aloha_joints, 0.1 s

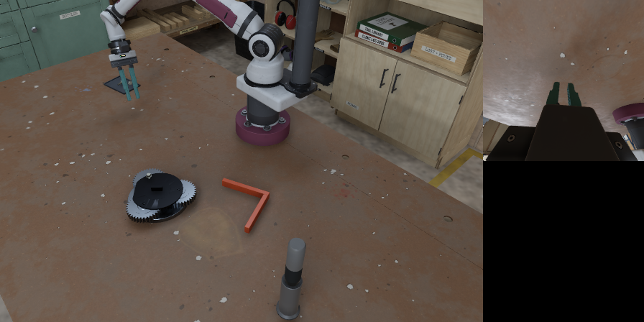R joints 63 55 74 -7 85 13, 254 -344 66, 12 42 -90, -94 34 3, 16. Camera 737 746 758, -50 -57 -65, -75 66 0
[1.103, 0.958, 1.292, -0.114, 1.482, 0.234, 0.20]

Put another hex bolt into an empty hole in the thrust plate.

[1.138, 0.978, 1.205, -0.201, 1.415, 0.292, 0.20]
